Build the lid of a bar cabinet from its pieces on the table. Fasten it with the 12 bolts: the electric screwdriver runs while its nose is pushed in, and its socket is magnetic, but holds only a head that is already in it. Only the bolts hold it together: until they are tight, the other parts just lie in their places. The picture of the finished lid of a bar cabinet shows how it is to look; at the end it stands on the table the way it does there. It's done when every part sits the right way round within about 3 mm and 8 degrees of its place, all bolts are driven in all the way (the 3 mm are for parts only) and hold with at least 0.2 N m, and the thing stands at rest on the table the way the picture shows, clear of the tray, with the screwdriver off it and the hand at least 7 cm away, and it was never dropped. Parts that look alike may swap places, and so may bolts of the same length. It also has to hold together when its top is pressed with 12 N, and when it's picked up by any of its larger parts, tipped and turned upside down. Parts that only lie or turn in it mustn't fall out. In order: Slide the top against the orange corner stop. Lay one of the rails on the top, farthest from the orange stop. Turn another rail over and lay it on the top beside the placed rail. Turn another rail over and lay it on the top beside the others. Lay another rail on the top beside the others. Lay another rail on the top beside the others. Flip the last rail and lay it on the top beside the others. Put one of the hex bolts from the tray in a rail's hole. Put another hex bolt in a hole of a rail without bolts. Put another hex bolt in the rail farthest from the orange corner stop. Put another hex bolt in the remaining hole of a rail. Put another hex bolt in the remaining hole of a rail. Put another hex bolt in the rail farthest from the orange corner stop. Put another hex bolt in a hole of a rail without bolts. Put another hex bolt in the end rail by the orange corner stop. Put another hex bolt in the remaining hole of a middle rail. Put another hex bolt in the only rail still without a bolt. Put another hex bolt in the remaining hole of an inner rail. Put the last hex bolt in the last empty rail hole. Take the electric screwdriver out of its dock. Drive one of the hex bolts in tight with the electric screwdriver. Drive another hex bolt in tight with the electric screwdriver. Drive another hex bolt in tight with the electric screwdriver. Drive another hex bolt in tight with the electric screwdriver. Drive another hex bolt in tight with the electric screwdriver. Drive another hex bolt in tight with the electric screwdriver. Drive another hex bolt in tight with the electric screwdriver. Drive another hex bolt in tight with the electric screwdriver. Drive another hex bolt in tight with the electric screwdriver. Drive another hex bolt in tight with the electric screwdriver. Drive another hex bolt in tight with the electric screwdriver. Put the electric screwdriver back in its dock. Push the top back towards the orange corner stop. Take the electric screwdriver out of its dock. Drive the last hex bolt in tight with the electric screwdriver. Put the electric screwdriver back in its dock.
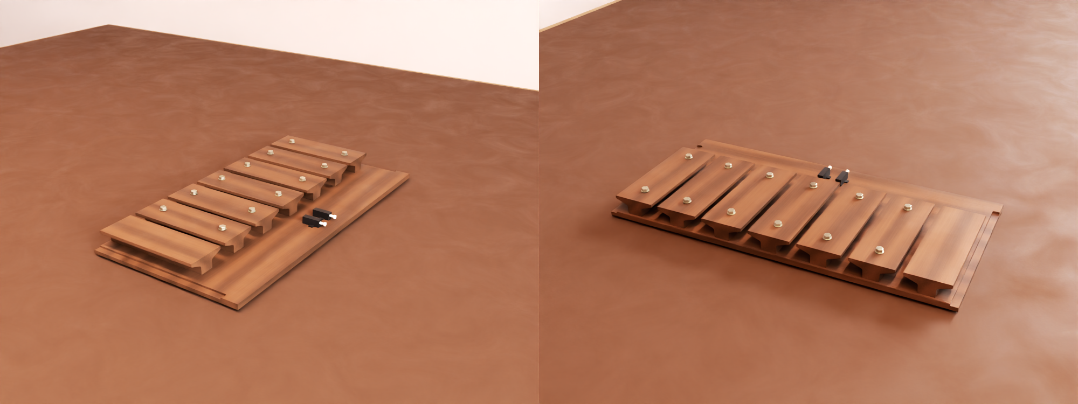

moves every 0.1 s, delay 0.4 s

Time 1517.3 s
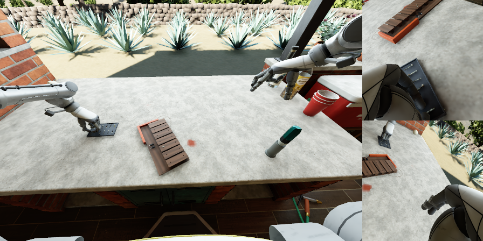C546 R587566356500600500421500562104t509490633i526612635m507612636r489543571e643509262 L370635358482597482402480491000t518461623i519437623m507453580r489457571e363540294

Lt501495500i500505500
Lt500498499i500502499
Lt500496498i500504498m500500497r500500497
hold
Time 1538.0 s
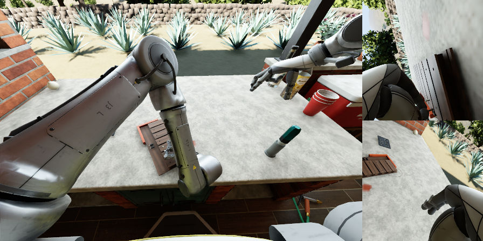C546 R587567356500600500421500562104t509490633i526612635m507612636r489543571e642509263 L480626322412547510488499401000t519455622i519443624m507453576r489456568e479528323

Lt499498500
Lt499499499
Lt499499499
Lt499498499
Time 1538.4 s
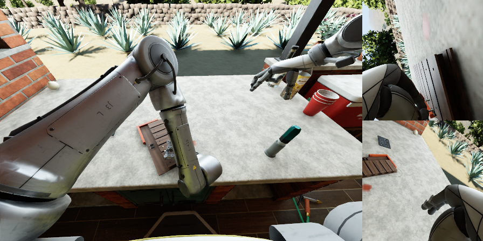C546 R587567356500600500421500562104t509490633i526612635m507612636r489543571e642509263 L480626322412547510488499401000t519455622i519443624m507453576r489456568e479528323

Lt499498499
Lt499498499
Lt499498499
Lt499498499
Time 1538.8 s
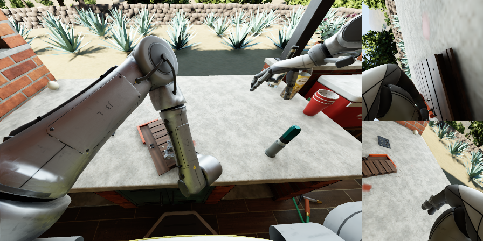C546 R587567356500600500421500562104t509490633i526612635m507612636r489543571e642509263 L480626322412547510488499401000t519455622i519443624m507453576r489456568e479528323

Lt499498500
Lt499498500
Lt499498499
hold
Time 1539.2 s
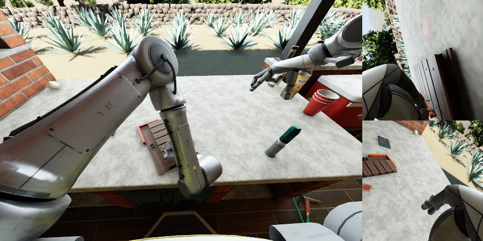C546 R587567356500600500421500562104t509490633i526612635m507612636r489543571e642509263 L480626322412547510488499401000t519455622i519443624m507453576r489456568e479528323

hold
hold
L500500499501500502500e500507501
L501501499501501504500e501513502
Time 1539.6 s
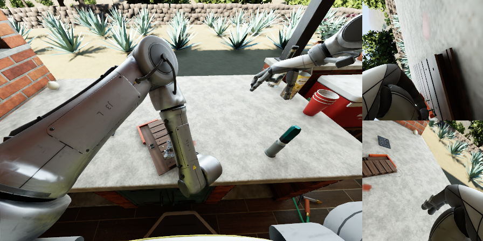C546 R587567356500600500421500562104t509490633i526612635m507612636r489543571e642509263 L480626322412547510488499401000t519454623i519443624m507453576r489456568e479528323

L501503499501501505500e500515502
Re499499502 L500504499501501504500e499515502
Le496513504
Re499497502 L499500500e493510505
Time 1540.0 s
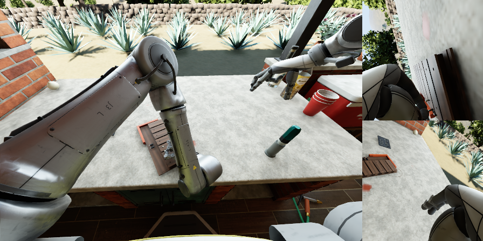C546 R587566356500600500421500561104t509490633i526612635m507612636r489543571e642509263 L480626322412546510488499401000t519455622i519443624m507453576r489456568e479529323

L498502499
hold
L499499500
hold
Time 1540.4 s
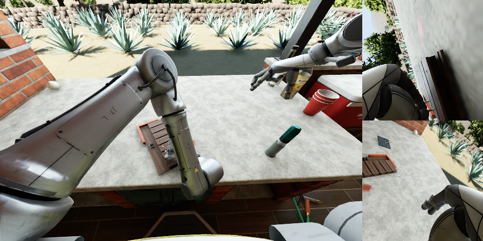C546 R587567356500600500421500561104t509490633i526612635m507612636r489543571e642509263 L481628322410541512487500401000t519455622i519443624m507453576r489456568e479536324

L499500499
hold
L500501499e498505502
Re500499502 Le495509503
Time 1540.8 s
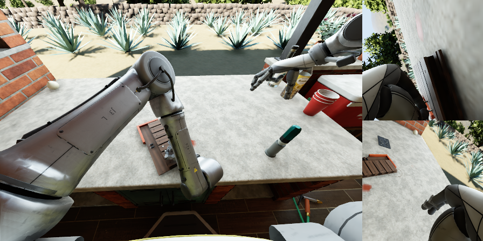C546 R587566356500600500421500561104t509490633i526612635m507612636r489543571e642509263 L480627322410541512487500401000t519455622i519443624m507453576r489456568e477537325

L499501498
hold
hold
hold
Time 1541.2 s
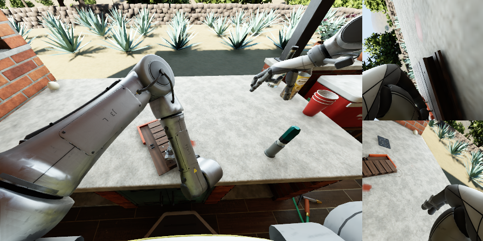C546 R587568356500600500421500562104t509490633i526612635m507612636r489543571e642510263 L480630323410541512487500401000t519455622i519443624m507453576r489456568e477539325

hold
hold
hold
hold
L499498499e504495498
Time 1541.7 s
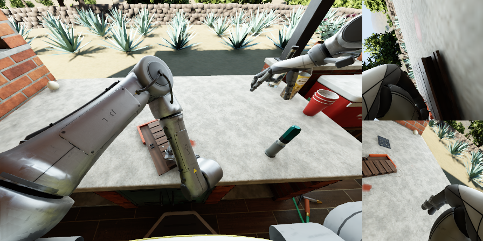C546 R587567356500600500421500562104t509490633i526612635m507612636r489543571e642509263 L480629322410541512487500401000t519455622i519442624m507453576r489456568e476539326

L499497499
L499496499
L499497499
L499497499
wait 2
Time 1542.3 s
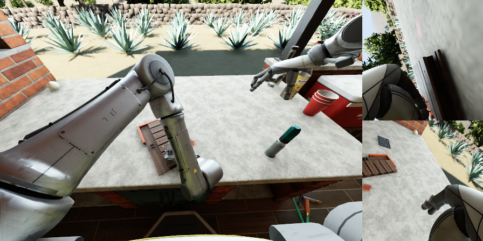C546 R587567356500600500421500562104t509490633i526612635m507612636r489543571e642509263 L480628322410541512487500401000t519455622i519442624m507453576r489456568e477538325

hold
hold
L499499499
hold
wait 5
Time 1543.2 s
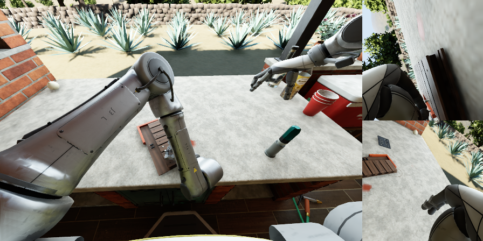C546 R587567356500600500421500562104t509490633i526612635m507612636r489543571e642509263 L480627322410541512487500401000t519455622i519442624m507453576r489456568e477537325

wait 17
Lt500498500
Lt500498500
Lt500498499
Lt500498499
Lt500498499
Lt500498499
Lt500498499
Lt500498499
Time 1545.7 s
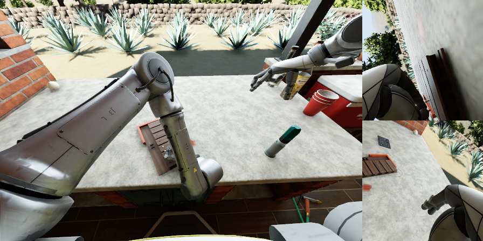C546 R587567356500600500421500562104t509490633i526612635m507612636r489543571e642509263 L480627322410541512487500401000t519455623i519443624m507453576r489456568e477537325

Lt500498499
Lt500498499
Lt500498499
Lt500498499
Lt500498499
Lt500498499
Lt500498499
Lt500498499
Lt500498499
Lt500498499
Lt500498499
Lt500498499
Lt500498499
hold
Lt499498499
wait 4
L500498499t499498499e503496498
L500494500e505490497
L499488500499500500500e505482496
L496482500497499501500e503472494
L493478502494498501500e498464493
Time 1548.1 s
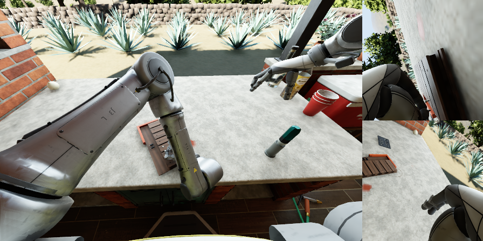C546 R587567356500600500421500561104t509490633i526612635m507612636r489543571e642509263 L480627322410541512487500401000t519455623i519443624m507453576r489456568e477537325

L489477505489496501500e488461496
L486479506485495501500
L484482508483495502500
L482484509482495502500t500498499
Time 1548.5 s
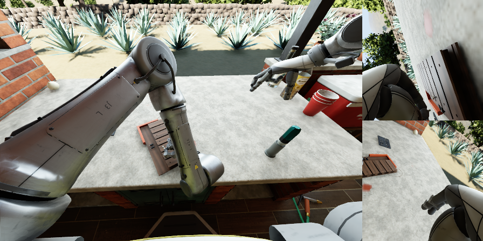C546 R587566356500600500421500561104t509490633i526612635m507612636r489543571e642509263 L479621323409541510487496401000t519455623i519443624m507453576r489456568e479528324

L482485509482495501500t500498499
L482486508482495500500t500498499
L482487507482495500500t500498499
L482488507482496500500t500498499
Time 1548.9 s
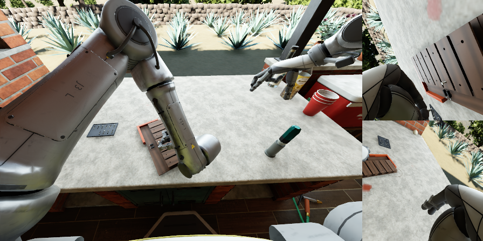C546 R587567356500600500421500561104t509490633i526612635m507612636r489543571e642509263 L473613325408539495494473404000t519455623i519443624m507453576r489456568e469515324

L482489508482497499500t500498499
L481489508482497497500t500498499
L480490509482497496500t500498499
L479492509482498495500t500498499
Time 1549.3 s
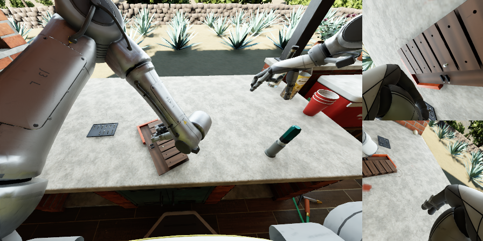C546 R587567356500600500421500562104t509490633i526612635m507612636r489543571e642509263 L466607328409535478501448415000t519455623i519443624m507453576r489456568e453510326

L480493509483498494500t500498499
L480493509483499493500t500498499
L479495509484499492500t500498499
L479496509484499491500t500498499
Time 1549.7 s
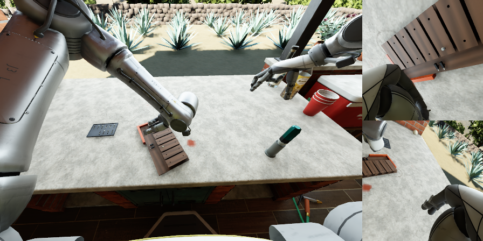C546 R587567356500600500421500562104t509490633i526612635m507612636r489543571e642509263 L458602331412531465501426433000t519455622i519443624m507453576r489456568e437508326

L477497509485500490500t500498499
L475498510486501488500t500498499
L475499509487501487500t500498499e470508493
L475500509488501486500t500498499
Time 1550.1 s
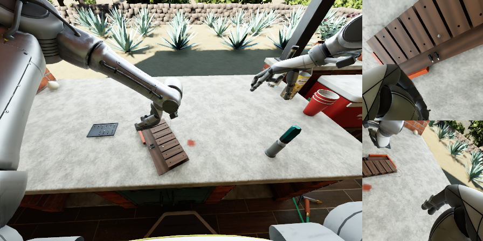C546 R587567356500600500421500562104t509490633i526612635m507612636r489543571e642509263 L450600335416531455492412453000t519455622i519443624m507453576r489456568e422510325

L474501510489501486500t500498499
L472502510490502485500t500498499
L472503509491502484500t500498499
L470505508493502483500t500498499e469519488
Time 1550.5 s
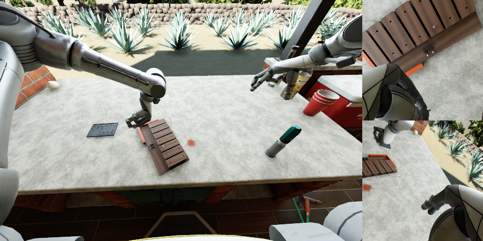C546 R587567356500600500421500561104t509490633i526612635m507612636r489543571e643509262 L440599339422536450475407473000t519455622i519443624m507453576r489456568e408513322

L469506508495503482500t500498499
L467506509496503482500t500498499
L466508509498503482500t500498499
L464510510501503482500t500498499
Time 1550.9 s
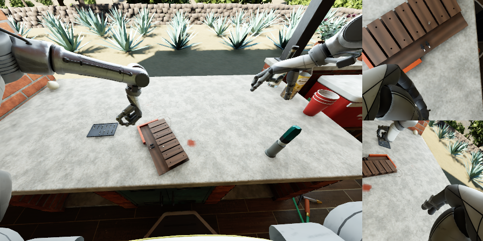C546 R587566356500600500421500561104t509490633i526612635m507612636r489543571e643509262 L430601343429544446455412486000t519455622i519443624m507453576r489456568e394518317

L461512509503503483500t500498499
L459515509505503483500t500498499e477513482
L458518508507504484500t500498499
L457519508509504484500t500498499
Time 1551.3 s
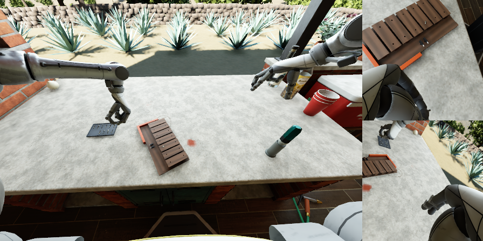C546 R587566356500600500421500561104t509490633i526612635m507612636r489543571e643509262 L415605348443562446430429494000t519455622i519443624m507453576r489456568e381525310

L455521507511504485500t500498499
L454523506512504486500t500498499
L455524506513503487500t500498499e486516484
L459523506513503489500t500498499
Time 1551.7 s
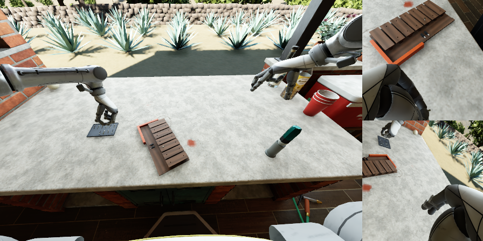C546 R587566356500600500421500562104t509490633i526612635m507612636r489543571e643509262 L398613353458579455414450493000t519455622i519443624m507453576r489456568e370531301

L468520504511503491500t500498499
L478517502508502494500t500498499
L489514500504501497500t500498499
L496511500t500498499
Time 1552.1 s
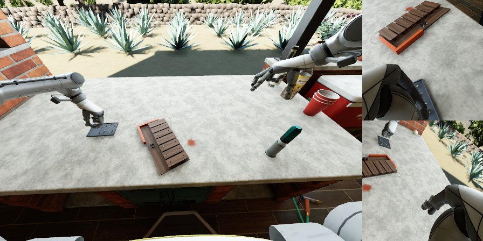C546 R587566356500600500421500562104t509490633i526612635m507612636r489543571e643509262 L379623357475593472405471490000t519455622i519443624m507453576r489456568e362538293

Lt500498499
L501501499t500498499
Lt500498499
L500499499501500500500t500498499
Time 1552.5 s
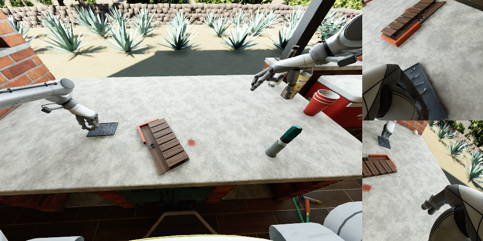C546 R587566356500600500421500562104t509490633i526612635m507612636r489543571e643509262 L371631358482597481402480491000t519455622i519443624m507453576r489456568e360544290

Lt500498499
Lt500498499
Lt500498499
L501500499t500498499
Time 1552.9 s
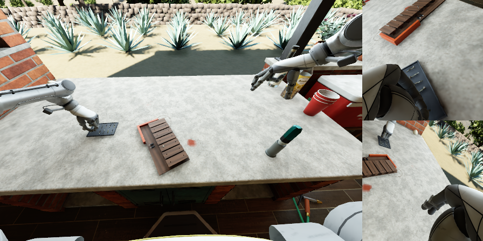C546 R587566356500600500421500562104t509490633i526612635m507612636r489543571e643509262 L371632358482597482403480491000t519455622i519443624m507453576r489456568e360545290

L501502499t500498499
L500503499t500498499
L500503499t500498499
L501502499t500498499
L501502499t500498499
L500502499t500498499
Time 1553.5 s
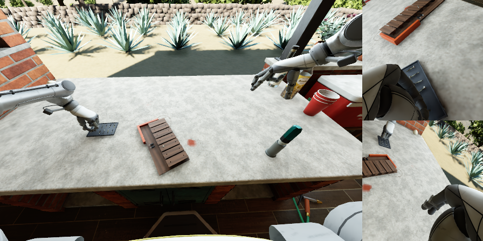C546 R587566356500600500421500562104t509490633i526612635m507612636r489543571e643509262 L371632358482597482402480491000t519455622i519443624m507453576r489456568e360545290

L500502499t500498499
L500501499t500498499
L500499499i500501500
hold
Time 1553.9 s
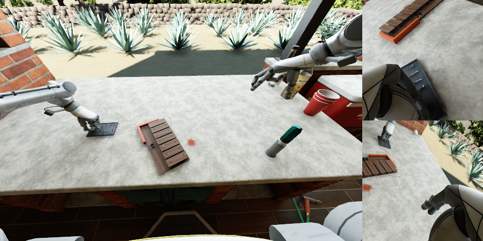C546 R587566356500600500421500562104t509490633i526612635m507612636r489543571e643509262 L371634358482597482402480491000t519455622i519443624m507453576r489456568e360546290

hold
hold
hold
hold
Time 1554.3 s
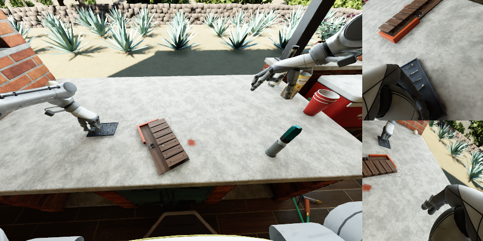C546 R587566356500600500421500562104t509490633i526612635m507612636r489543571e643509263 L371635359482597482402480491000t519455622i520443623m507453576r489456568e360546290

hold
hold
hold
hold
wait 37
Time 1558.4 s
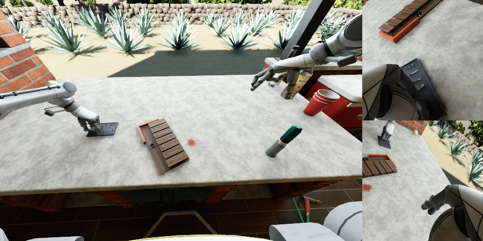C546 R587566356500600500421500562104t509490633i526612635m507612636r489543571e643509262 L371635359482597482402480491000t519455622i519443623m507453576r489456568e360546290

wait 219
Lt500499500
Lt500501500i500499500
hold
Lt500501500
Lt499504500i499497500m500500501r500500501
Lt499505500i499495500
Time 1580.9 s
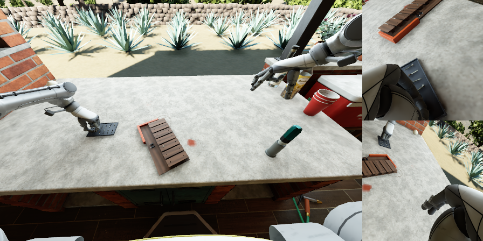C546 R587566356500600500421500562104t509490633i526612635m507612636r489543571e643509262 L371635359482597482402480491000t519455623i519443623m507453576r489456568e360546290

Lt499506500i499493500m500500502r500501502
Li499494501m500500502r500501502
Li499495501m500500502
Li499496501m500500502r500500501
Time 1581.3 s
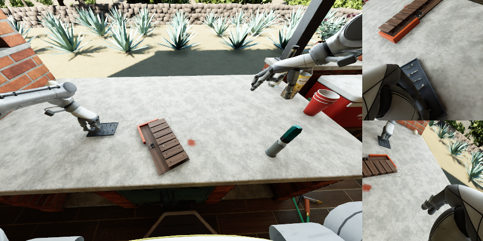C546 R587566356500600500421500562104t509490633i526612635m507612636r489543571e643509262 L371635359482597482402480491000t518458622i519441623m507453577r489456568e360546290

Lr500500501
L500499499i499496502
L500496499
L500491500t500499500
L500482503i500501500
L499475507t500498499i501504498m500500499r500500499
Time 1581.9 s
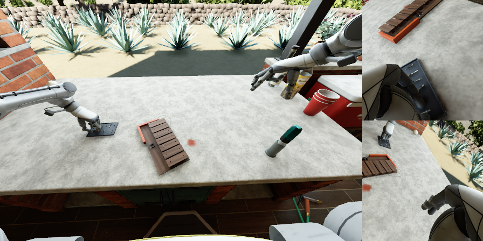C546 R587566356500600500421500562104t509490633i526612635m507612636r489543571e643509263 L371634359482597482402480491002t517463622i519435623m507453580r489457571e360546290

L499484509t500498499m500500498r500500498
L499500509499500500500m500500497r500500498
L499508507i500501500r500500498
L500510503
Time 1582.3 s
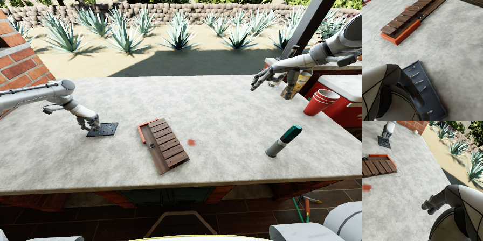C546 R587566356500600500421500562104t509490633i526612635m507612636r489543571e643509262 L371631359482597482402480491003t518462622i518432625m507453580r489457571e360545290

L500506499
hold
hold
Lm500500499
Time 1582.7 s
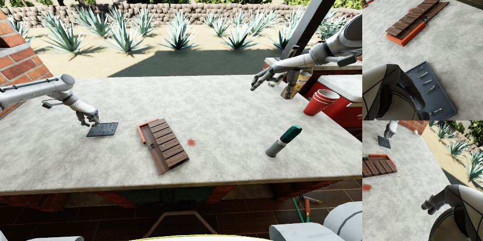C546 R587566356500600500421500562104t509490633i526612635m507612636r489543571e643509262 L370628363482597481402480491000t518460622i519436623m507453577r489457569e362546293

Lt500499500
hold
hold
Li500501500
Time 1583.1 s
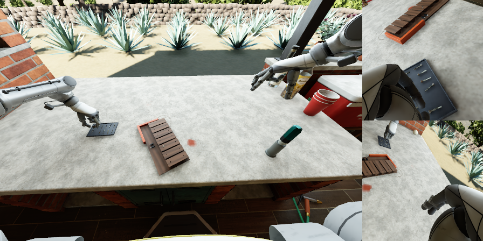C546 R587566356500600500421500562104t509490633i526612635m507612636r489543571e643509262 L370630363482597481402480491000t518460622i519436623m507453577r489457568e362547294

hold
Lt500502501i500501501m500500502r500500503
hold
Lm500500502
Lm500500502
Lm500500502
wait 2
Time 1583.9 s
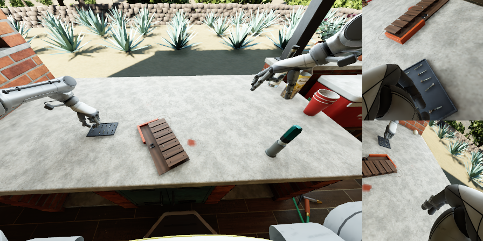C546 R587566356500600500421500562104t509490633i526612635m507612636r489543571e643509262 L370630363482597482402480491000t518461622i519437624m507453577r489457571e362547294

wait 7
L501501497500502500500
L502502494500505500500
L502504492500507500500
L502506493500507500500
L502506495500505500500
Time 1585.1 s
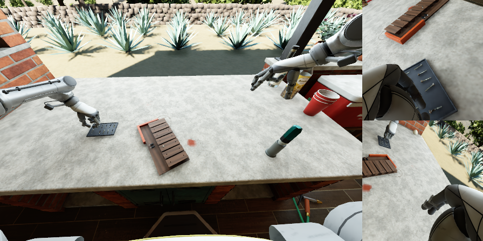C546 R587566356500600500421500562104t509490633i526612635m507612636r489543571e643509262 L370630363482597482402480491000t518461622i519437624m507453580r489457571e362547294

L501505497
L500504498
L500503499
L500501499
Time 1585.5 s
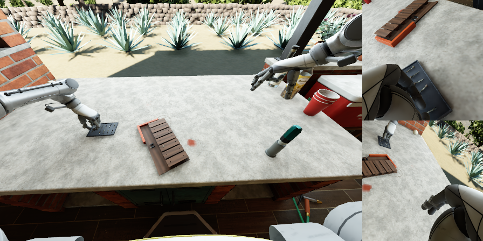C546 R587566356500600500421500562104t509490633i526612635m507612636r489543571e643509262 L371633361480597483402480501000t518461622i519437624m507453580r489457571e362548293

hold
Lt501498500i500501500
L500501498t501495500i500504500
Lt501495500i500504500
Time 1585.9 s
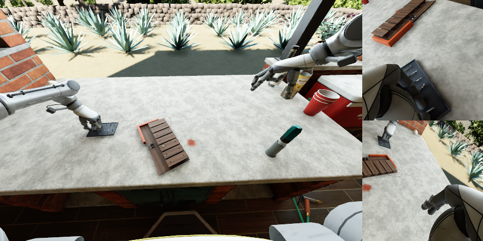C546 R587566356500600500421500562104t509490633i526612635m507612636r489543571e643509263 L371634360480597483402480501000t518461622i519438624m507453580r489457571e362549293

L499500499t501495500i500504501
Lt500499499i500500501
Lt500496499i500502499m500500499r500500498
Lm500500497r500500497
Li500503499m500500496r500500497
